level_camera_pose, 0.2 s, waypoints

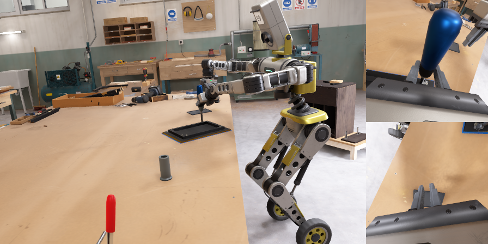R 138 397 2056, 0 100 0, -73 0 -69, 14. L 71 390 1836, -41 49 77, 88 0 47, 34. Base. Camera 521, -2 26 97, 100 8 0
R534599764500600500427500431014 L518597709459549577588500547034 B500500500

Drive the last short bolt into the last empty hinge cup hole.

R535599764501600500427500431014 L518599709458549577588500548024
